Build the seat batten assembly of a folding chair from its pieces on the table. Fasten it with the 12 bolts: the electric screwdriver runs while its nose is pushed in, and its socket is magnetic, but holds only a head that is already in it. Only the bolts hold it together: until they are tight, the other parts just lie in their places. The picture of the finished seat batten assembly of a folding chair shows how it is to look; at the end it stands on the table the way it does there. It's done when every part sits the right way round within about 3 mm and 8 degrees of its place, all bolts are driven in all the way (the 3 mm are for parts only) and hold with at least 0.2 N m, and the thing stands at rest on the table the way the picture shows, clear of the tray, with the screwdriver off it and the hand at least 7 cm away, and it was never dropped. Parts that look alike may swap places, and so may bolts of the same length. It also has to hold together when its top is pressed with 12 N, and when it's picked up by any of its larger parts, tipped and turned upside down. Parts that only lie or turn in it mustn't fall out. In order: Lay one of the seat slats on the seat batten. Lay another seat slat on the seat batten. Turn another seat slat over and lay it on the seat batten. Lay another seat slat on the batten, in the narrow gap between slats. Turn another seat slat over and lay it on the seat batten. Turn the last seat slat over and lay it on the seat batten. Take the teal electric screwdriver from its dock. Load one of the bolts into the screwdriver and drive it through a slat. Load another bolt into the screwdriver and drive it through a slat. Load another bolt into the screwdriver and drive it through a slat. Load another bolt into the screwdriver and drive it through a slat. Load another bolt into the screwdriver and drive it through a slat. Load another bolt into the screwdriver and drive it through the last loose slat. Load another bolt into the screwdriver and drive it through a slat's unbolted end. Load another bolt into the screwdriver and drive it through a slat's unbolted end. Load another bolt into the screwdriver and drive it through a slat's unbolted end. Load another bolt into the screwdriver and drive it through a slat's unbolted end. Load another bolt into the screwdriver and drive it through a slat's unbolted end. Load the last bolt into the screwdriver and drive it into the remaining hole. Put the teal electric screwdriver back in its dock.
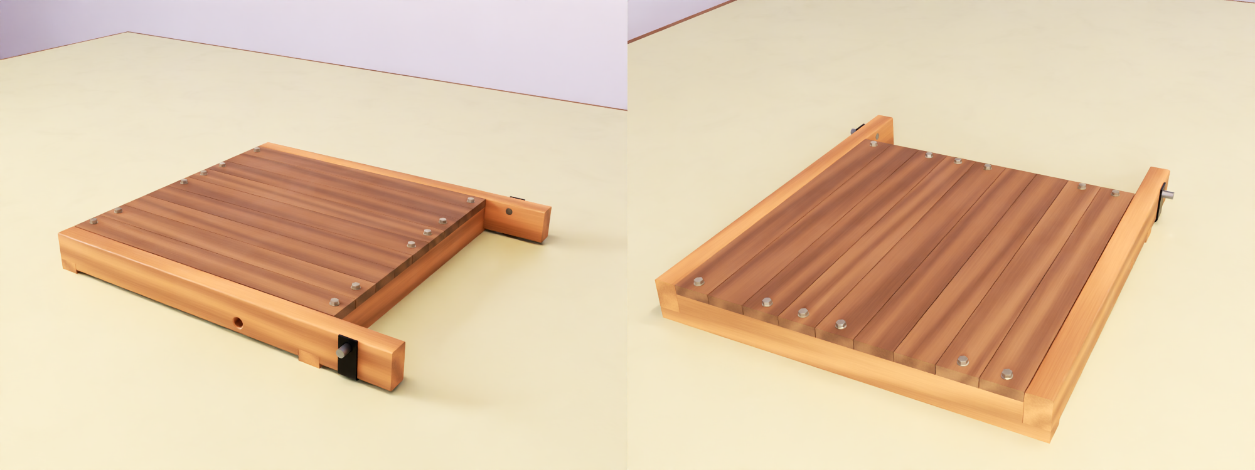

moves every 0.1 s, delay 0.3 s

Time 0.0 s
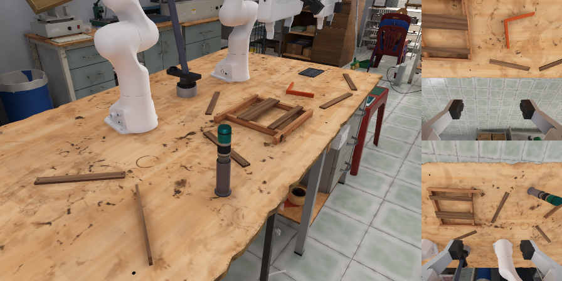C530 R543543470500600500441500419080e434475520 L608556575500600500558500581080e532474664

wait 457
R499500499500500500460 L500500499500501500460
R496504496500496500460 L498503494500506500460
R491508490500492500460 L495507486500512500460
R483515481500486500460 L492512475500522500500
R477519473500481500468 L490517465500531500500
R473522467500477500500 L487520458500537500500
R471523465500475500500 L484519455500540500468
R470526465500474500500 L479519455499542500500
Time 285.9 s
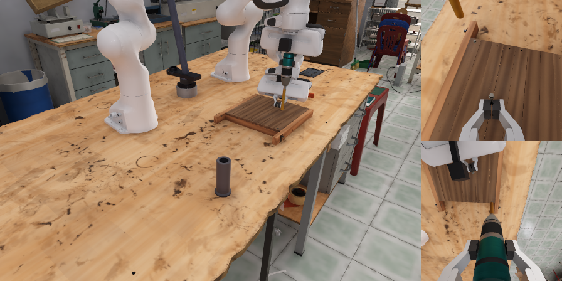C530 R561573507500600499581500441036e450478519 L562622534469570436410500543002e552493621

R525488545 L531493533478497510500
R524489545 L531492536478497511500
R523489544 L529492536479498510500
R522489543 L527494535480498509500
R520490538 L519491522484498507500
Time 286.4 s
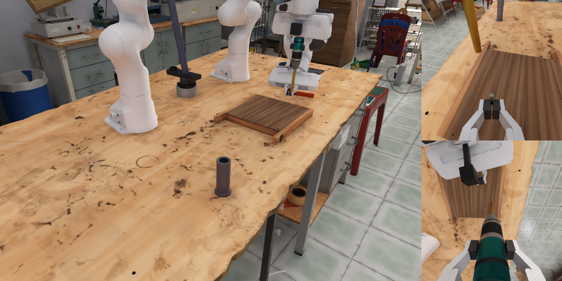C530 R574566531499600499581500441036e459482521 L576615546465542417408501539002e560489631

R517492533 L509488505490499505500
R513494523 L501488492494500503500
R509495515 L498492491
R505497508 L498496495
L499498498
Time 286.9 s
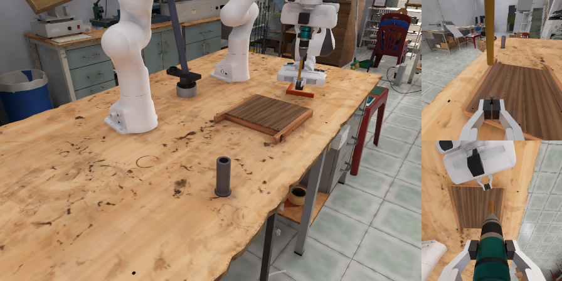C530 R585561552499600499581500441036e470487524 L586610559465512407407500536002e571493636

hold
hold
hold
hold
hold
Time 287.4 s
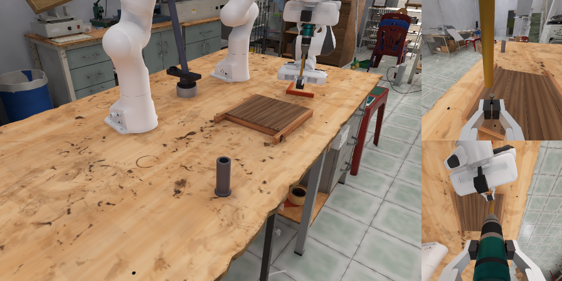C530 R587560556500600499581500441036e473489525 L586607556464509407407499536002e571492636

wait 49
L500500499
L501498498
L501496497
L502492498
L501491499
L501491500
L500494499
L502497498
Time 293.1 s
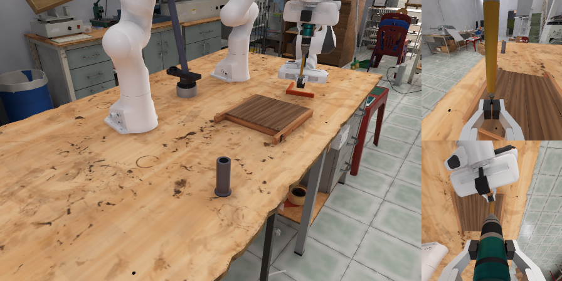C530 R587560556500600499581500441036e473489525 L587605555464509407407499536002e570492637

hold
L502499500
L501499502
L499499502
L497498501
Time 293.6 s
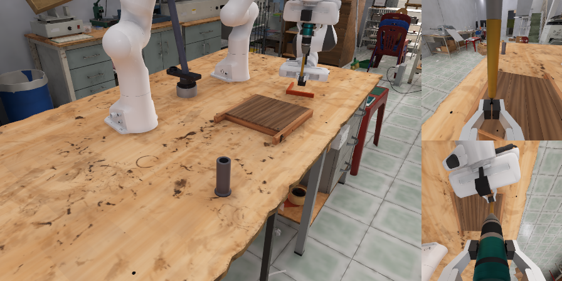C530 R587560556500600499581499441036e473489525 L587603555464509407407499536002e569490638

L497498499
L497498498
L499498497
L501498497
L503498498
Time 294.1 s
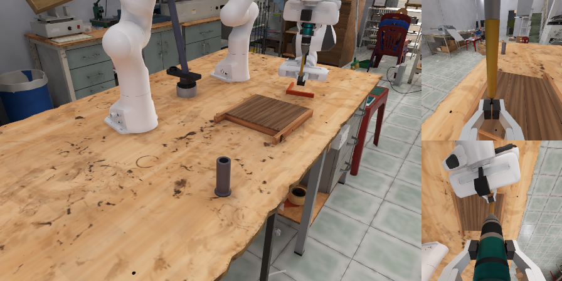C530 R587560556499600499581500441036e473489525 L586603555465509407407499536002e568490638

L503498500
L502498502
L501497503
L499497502
L499496500
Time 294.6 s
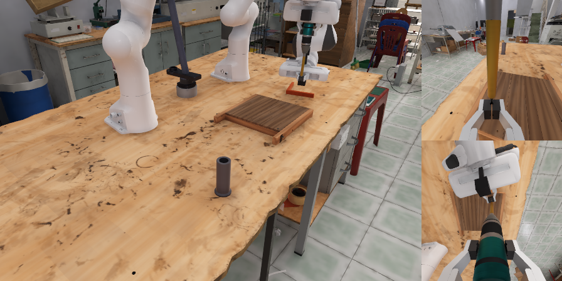C530 R587560556500600498581499441036e473489525 L587603555464509407407499536002e568490638

L499496499
L499495499
hold
L500498499
L500502499
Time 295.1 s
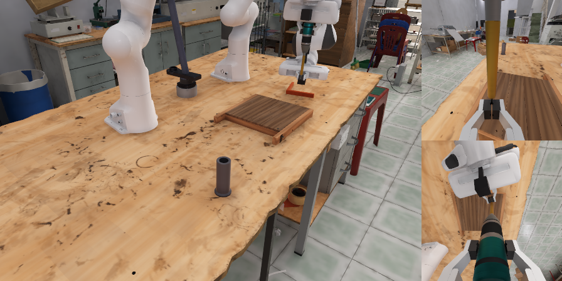C530 R587559556500600499581500441036e473489525 L587602555464509407407499536002e567489639

L500505499
L500504500
hold
hold
hold
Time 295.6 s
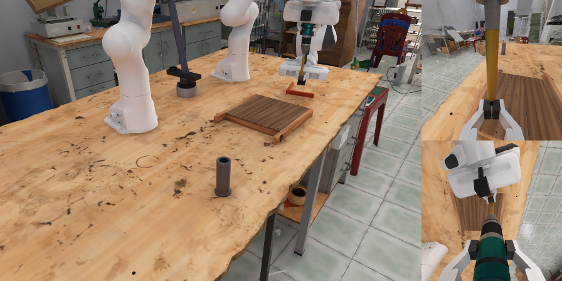C530 R587560556500600499581499441036e473489525 L587603555464509407407500536002e568489638

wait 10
L500501499500500500514
L500501499500500500508
hold
hold
L500500500
hold
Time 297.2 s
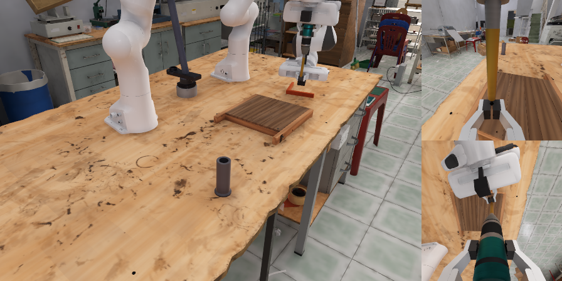C530 R587560556500600499581499441036e473489525 L587603555464509407407499536009e568490638

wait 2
L501501504
L504503511
R499497499 L508506521501501499500
R496492497 L513508532501503497500
R490492490 L517509542501507493500
R481500479 L518510549503512487500
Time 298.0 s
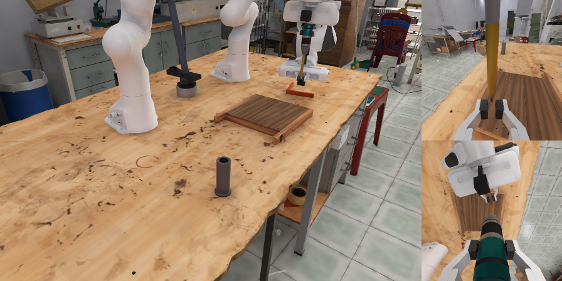C530 R587560556500600499581500441036e473489525 L587604557464509407407499536010e569490638

R473509469 L518509552504516482500
R468512465 L519508551505519480500
R466512464 L519507549505520480500
R466514462 L519507549505520480500
R466514461 L519507551505519480500
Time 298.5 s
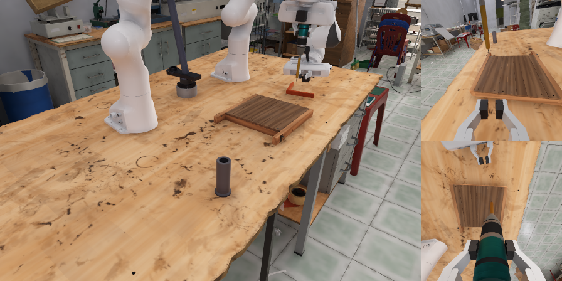C530 R580560548500600499581499441036e465484523 L595608578453520414414513550010e572490644

R466514461 L518508554505519479500
R467513462 L519509555505519479500
R468513464 L521509555506519480500
R470514466 L521508553506519480500
R472517468 L520508553506519479500
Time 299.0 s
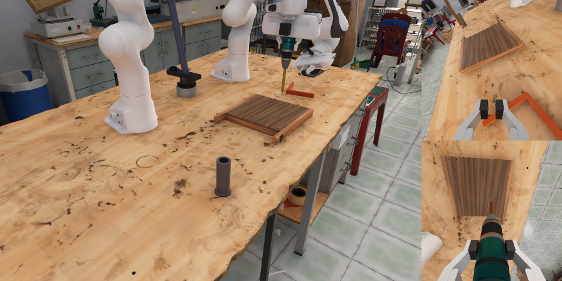C530 R562568528500600499581499442036e449478523 L604612605439546435445534576010e572487651

R478521475 L520508554506519479500
R487524484 L522508554506519479500
R496522493 L523507553505519480500
R499517498 L522506552505519480500
R500508500 L520505552506519479500
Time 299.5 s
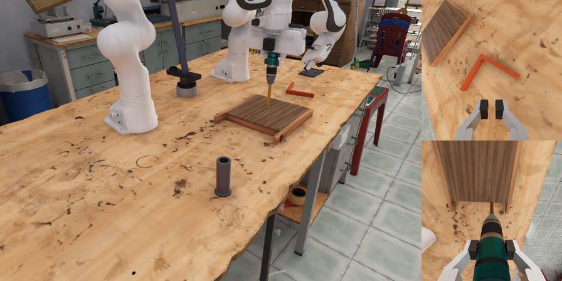C530 R548577511500600499581500441036e440475523 L614616633444573461487539591010e569485656

L519505553506519479500
R500500500 L520505554506519479500
L523506553506518479500
L524507551505518479500
L521508550505518480500
